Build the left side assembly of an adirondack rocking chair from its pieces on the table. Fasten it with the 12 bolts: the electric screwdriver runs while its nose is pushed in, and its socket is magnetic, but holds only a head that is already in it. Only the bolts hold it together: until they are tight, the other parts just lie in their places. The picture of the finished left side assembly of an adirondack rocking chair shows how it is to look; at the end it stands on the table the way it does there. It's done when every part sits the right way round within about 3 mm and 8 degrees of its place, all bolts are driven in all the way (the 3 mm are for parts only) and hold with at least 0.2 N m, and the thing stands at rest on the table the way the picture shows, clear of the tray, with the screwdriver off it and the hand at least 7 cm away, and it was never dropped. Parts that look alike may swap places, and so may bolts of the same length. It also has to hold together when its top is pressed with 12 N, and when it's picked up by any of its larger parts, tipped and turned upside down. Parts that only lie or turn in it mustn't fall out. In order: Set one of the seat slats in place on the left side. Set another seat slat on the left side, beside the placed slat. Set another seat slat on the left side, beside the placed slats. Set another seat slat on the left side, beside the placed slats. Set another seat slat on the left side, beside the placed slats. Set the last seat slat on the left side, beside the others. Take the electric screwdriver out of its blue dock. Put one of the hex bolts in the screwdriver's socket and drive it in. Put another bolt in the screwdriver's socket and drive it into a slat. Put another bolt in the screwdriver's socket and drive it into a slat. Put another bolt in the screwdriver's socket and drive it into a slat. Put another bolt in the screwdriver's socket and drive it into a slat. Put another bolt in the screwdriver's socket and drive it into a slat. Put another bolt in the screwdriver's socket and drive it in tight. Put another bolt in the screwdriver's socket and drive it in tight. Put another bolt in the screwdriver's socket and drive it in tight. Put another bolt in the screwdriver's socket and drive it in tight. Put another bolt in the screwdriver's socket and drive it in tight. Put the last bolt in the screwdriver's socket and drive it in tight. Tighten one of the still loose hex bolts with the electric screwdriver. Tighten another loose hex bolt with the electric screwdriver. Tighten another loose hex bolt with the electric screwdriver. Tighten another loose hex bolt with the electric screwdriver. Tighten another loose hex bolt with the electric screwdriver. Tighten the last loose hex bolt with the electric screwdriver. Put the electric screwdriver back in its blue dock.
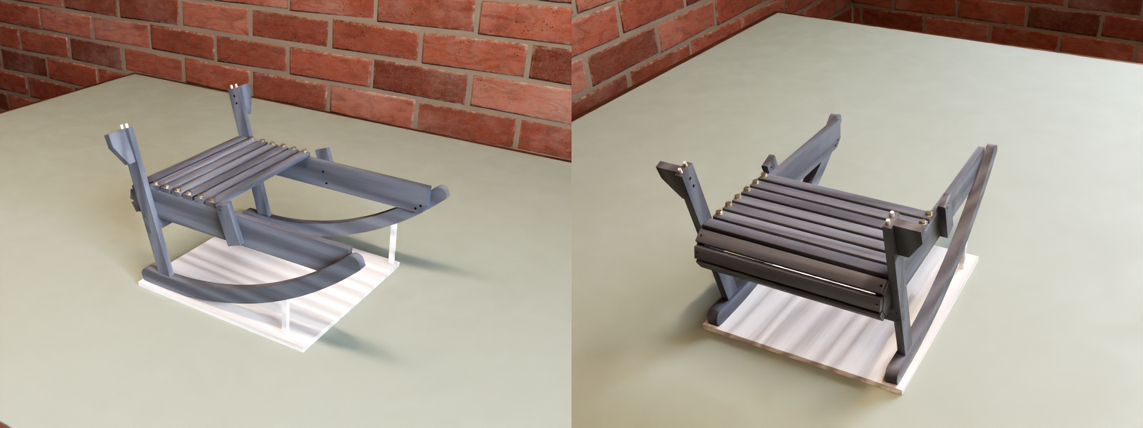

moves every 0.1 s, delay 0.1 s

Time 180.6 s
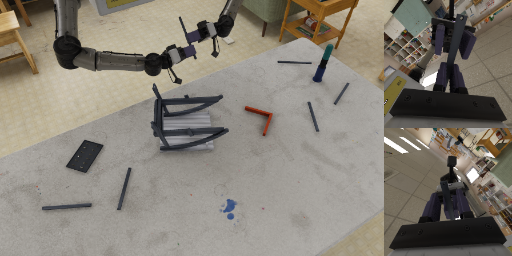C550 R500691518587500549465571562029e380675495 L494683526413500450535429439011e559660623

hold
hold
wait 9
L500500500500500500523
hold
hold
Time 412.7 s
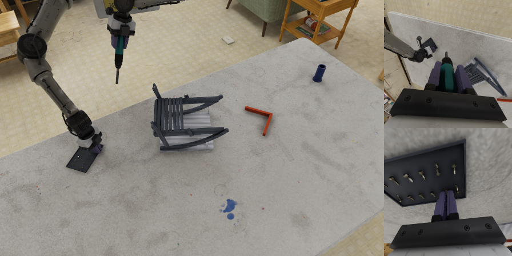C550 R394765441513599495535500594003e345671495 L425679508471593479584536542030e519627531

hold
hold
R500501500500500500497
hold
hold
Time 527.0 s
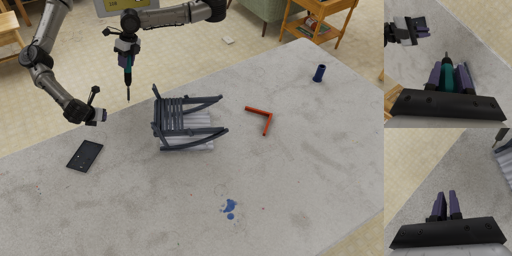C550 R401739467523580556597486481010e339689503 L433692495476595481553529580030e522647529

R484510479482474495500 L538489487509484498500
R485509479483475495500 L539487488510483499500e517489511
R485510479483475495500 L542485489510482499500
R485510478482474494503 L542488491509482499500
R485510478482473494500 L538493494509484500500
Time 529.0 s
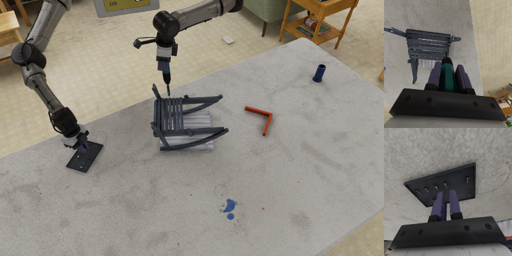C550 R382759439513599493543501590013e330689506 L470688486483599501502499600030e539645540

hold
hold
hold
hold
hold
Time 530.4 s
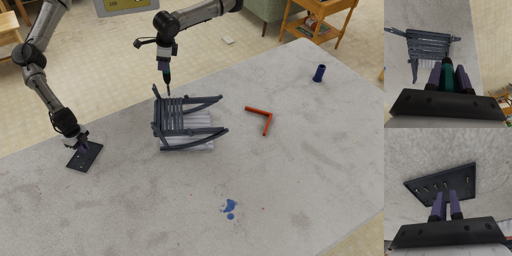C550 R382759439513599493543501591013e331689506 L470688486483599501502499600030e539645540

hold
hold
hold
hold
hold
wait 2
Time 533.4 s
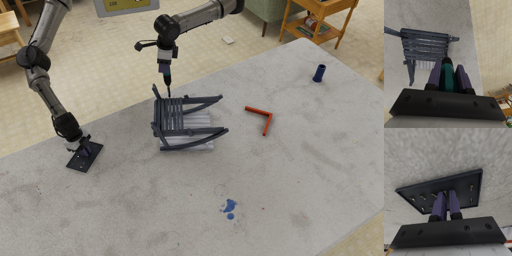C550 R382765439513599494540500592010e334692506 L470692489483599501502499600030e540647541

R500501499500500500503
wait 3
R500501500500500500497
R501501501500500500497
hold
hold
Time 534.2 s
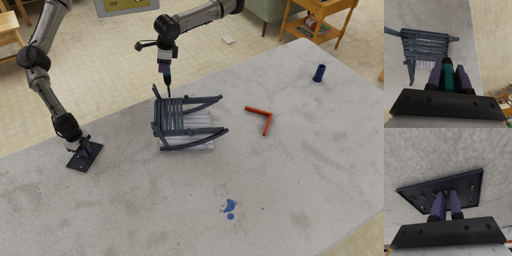C550 R382765438513599494540500592013e334692506 L470692488483599501502499600030e540647541

R500501500
hold
hold
hold
hold
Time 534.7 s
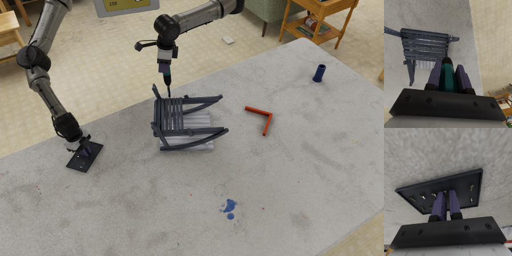C550 R382765438513599495540500592010e334692506 L470692489483599501502499600030e540647541

R500501500499500500503
hold
hold
hold
R500501500500500500497
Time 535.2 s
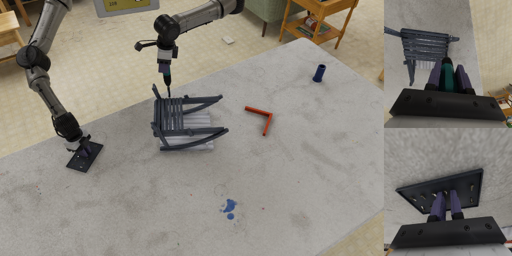C550 R382765438513599494540501592013e334692506 L470692488483599501502499600030e540647541

L501500500
L501500499
L501501499
R500501500500500500497 L500502500
L500502500
R500501499500500500497 L501501500
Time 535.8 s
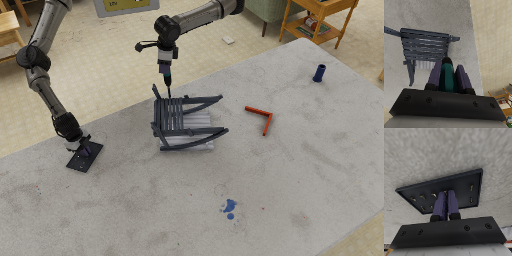C550 R382765438513599494540500592005e334692506 L470693488483599501502499600030e540648541

L500500500
L500500500
L500500499500500499500
hold
R500501500500499500507
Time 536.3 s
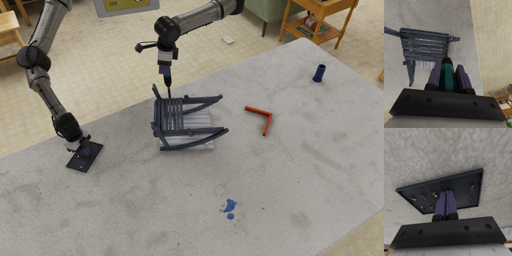C550 R382765438513599494540500592001e334692506 L470694488483599502502499600030e540648541

L501499500
hold
hold
hold
hold
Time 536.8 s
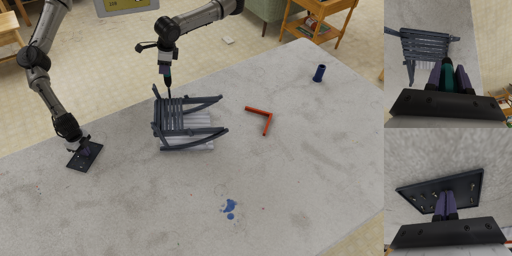C550 R382765438513599494539500592002e334692506 L470694488483599502502499600030e540648541

hold
hold
hold
hold
hold
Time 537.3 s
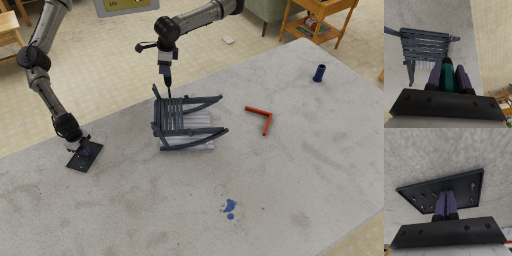C550 R382765438513599494539500592002e334692506 L470694488483599502502499600030e540648541

hold
hold
hold
hold
hold
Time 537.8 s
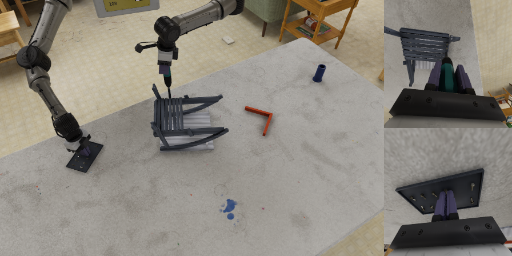C550 R382765438513599494539500592002e334692506 L470694488483599502502499600030e540648541

hold
hold
hold
L500498500
L500496500
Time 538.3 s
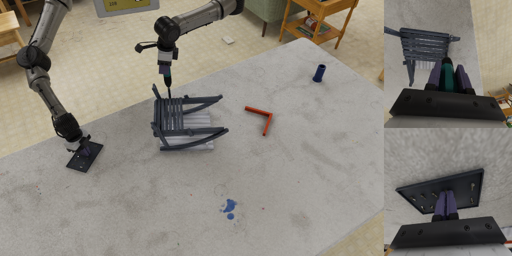C550 R382765438513599494539500592002e334692506 L470694488483599502502499600030e540648541

L500496500
L500497500
L500499500
L500501500
L501502501
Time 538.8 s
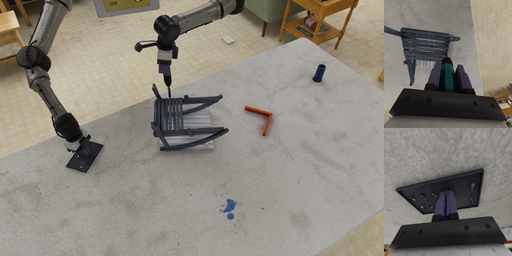C550 R382765438513599494539500592002e334692506 L470693488484599501502499600030e540647541

L501502501
L500501500
hold
hold
L500500500
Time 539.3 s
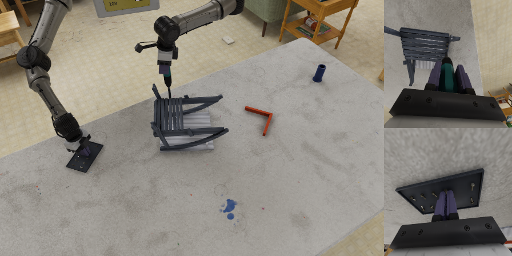C550 R382765438512599494539500592002e334692506 L470694488484599501502499600030e540648541

hold
hold
hold
hold
hold
hold
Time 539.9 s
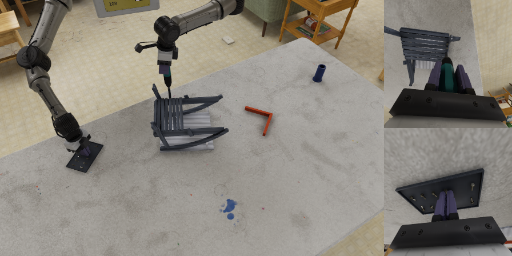C550 R382765438512599494539500592002e334692506 L470694488484599501502499600030e540648541

hold
hold
hold
hold
hold
hold
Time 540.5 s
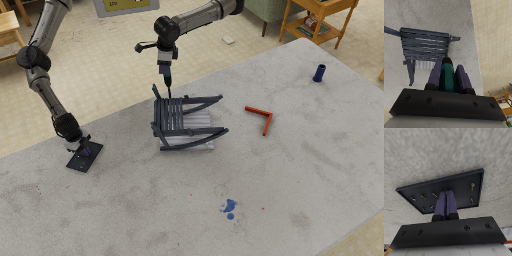C550 R382765438512599494539500592002e334692506 L470694488484599501502499600030e540648541

hold
L500499500
L500497500
L500496500
L500496500
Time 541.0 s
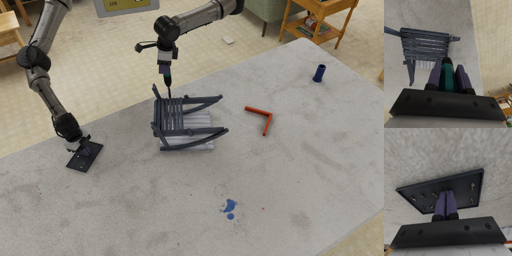C550 R382765438513599494539500592002e334692506 L470693488484599501502499600030e540647541

L500498501
L500501501
L500502500
L500502500
L500501499
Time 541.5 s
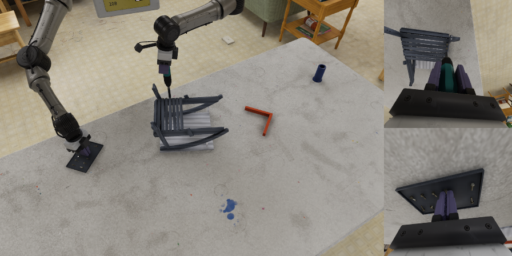C550 R382765438513599494539500592002e334692506 L470694488484599501502499600030e540648541

L500501499
hold
hold
L500500501
hold
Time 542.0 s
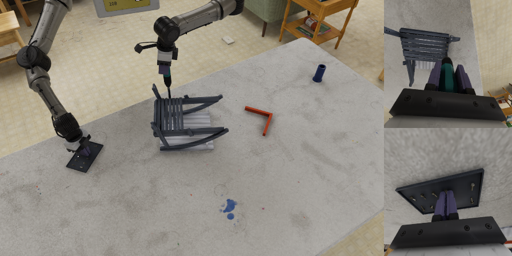C550 R382765438513599494539500592002e334692506 L470694488484599502502499600030e540648541

hold
L501500500
hold
hold
L500500500
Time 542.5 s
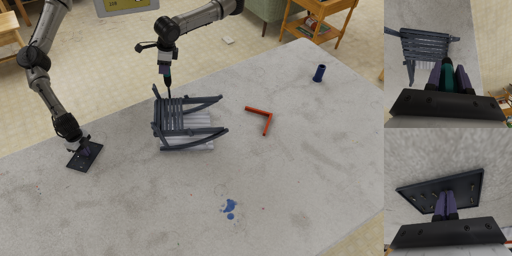C550 R382765438513599494539500592002e334692506 L470694488483599501502499600030e540648541

hold
hold
hold
hold
hold
hold
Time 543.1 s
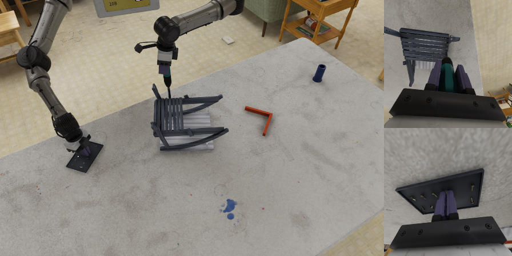C550 R382765438513599494539500592002e334692506 L470694488484599501502499600030e540648541

hold
R500500501
R500498501 L501502500
R500495500500501500500 L501503500
R500488502501502500500 L501505500
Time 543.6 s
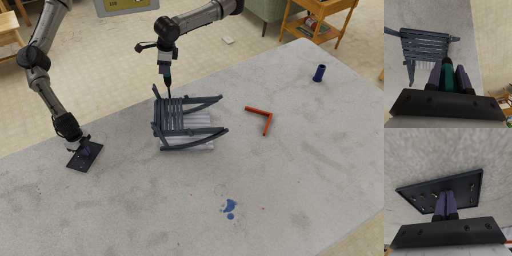C550 R382765439513599494539500592002e334692506 L470694488483599501502499600030e540648541

R501483507502503500500 L500506500
R503480515505508501500 L500505500
R505480524509513503500
R507482533513518504500e490492500
R509485541516523505500 Le500499500
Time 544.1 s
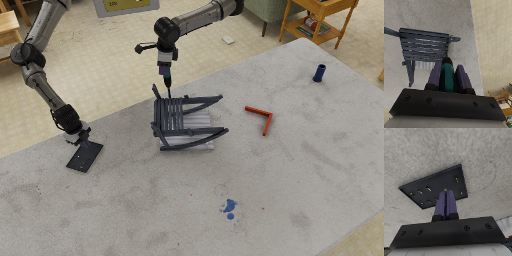C550 R384755446510600502553493584002e328688507 L470695488483599502502499600030e540648541

R511488546518526506500e494499502
R513490545519528506500 Le500500500
R514491543520529506500e499508502
R517488537520529506500 L501504500e500499500
R518491531520529507500e505511500
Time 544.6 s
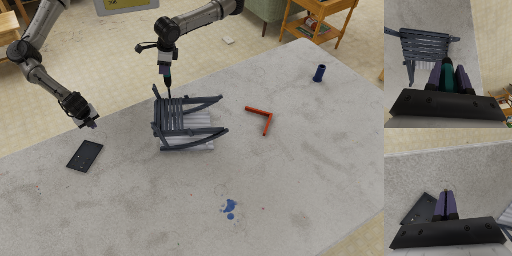C550 R390749469508595531588479542002e327688508 L470695488483599502502498600029e540649541

R521488523520529506500 Le500498500
R521491520520528506500e508511498
R523488513519528506500 L500503500e500498500
R524491508519528506500e510511498 L500502501
R524489503517527505500 L500500501e501497501
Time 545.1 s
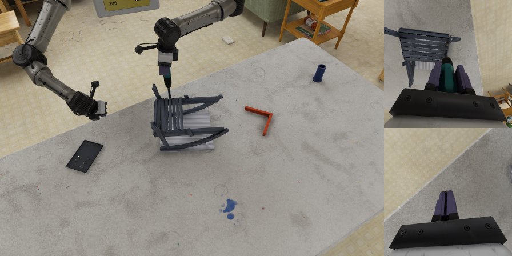C550 R402742481522580556597486483002e332692507 L470694488483599502502499600030e540648541

R520493502515522505500e508510498
R516493499512518504500 Le500497500
R511498500509512503500e504507499
R508497499504507501500 Le500497500
R503500500
